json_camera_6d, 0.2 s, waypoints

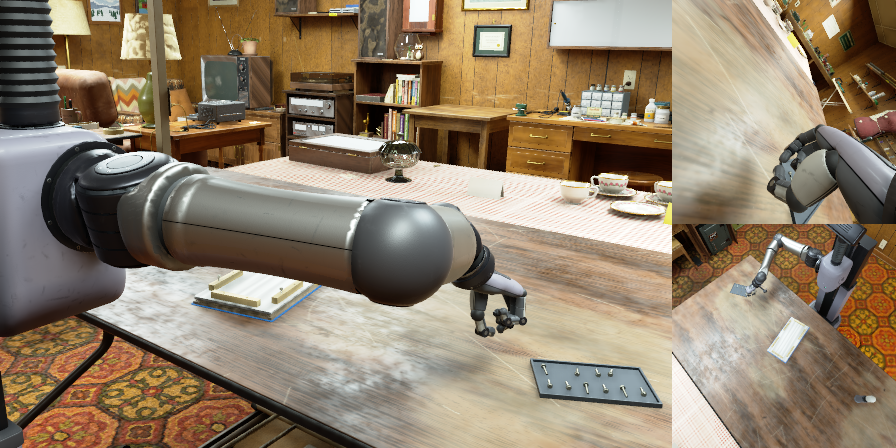R 227 158 906, 8 97 24, 88 -18 44, 0, tips 14 30 91, 15 49 92, 5 36 62, -8 34 55. Base. Camera 438, 1 -96 -27
{"arm": {"position": [0.227, 0.158, 0.906], "rotation": [-0.470, -0.173, 0.865, 0.879, -0.183, 0.441], "gripper": 0.000, "thumb": [0.014, 0.030, 0.091], "index": [0.015, 0.049, 0.092], "middle": [0.005, 0.036, 0.062], "ring": [-0.008, 0.034, 0.055]}, "base": [0.000, 0.000, 0.000]}

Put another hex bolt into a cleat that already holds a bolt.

{"arm": {"position": [0.273, 0.172, 0.885], "rotation": [-0.277, -0.284, 0.918, 0.960, -0.127, 0.250], "gripper": 0.000, "thumb": [0.014, 0.030, 0.090], "index": [0.015, 0.049, 0.092], "middle": [0.005, 0.036, 0.062], "ring": [-0.008, 0.034, 0.055]}, "base": [0.000, 0.000, 0.000]}
